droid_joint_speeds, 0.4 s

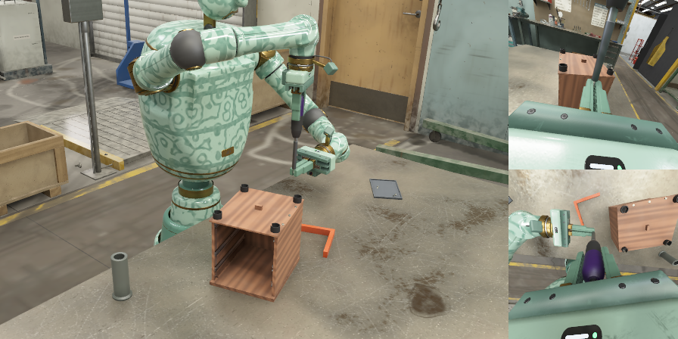R joints 123 24 -97 90 -105 114 8, 482 -90 383, 0 0 -100, 34 -94 0, 31. L joints 46 20 -53 86 -74 51 -91, 481 -82 214, 0 -100 -6, -100 0 0, 3. Torso joints 321. Base. Camera 1248 -1213 809, -58 71 -40, 77 64 3

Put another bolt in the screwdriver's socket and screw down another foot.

[0.02, -0.01, 0.00, -0.01, 0.01, 0.02, -0.02, 0.81, -0.01, 0.00, 0.00, 0.01, 0.00, 0.00, 0.00, 0.96, 0.000, 0.000, 0.000, 0.000]
